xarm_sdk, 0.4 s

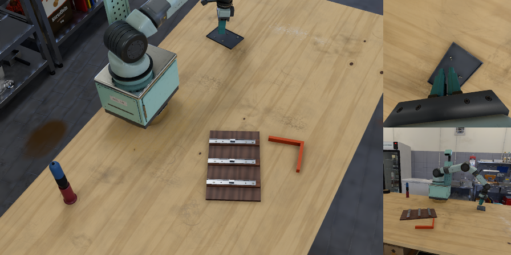R 69 527 51, -3 -17 -99, -54 83 -12, 10. Camera 917 -1001 1465, -37 53 -77, 86 51 -6
arm.set_servo_cartesian([69.1, 526.6, 50.8, -172.9, -6.7, -147.7])
arm.set_gripper_position(95)

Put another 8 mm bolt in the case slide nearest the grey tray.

arm.set_servo_cartesian([56.3, 530.6, 39.1, -172.9, -6.9, -146.7])
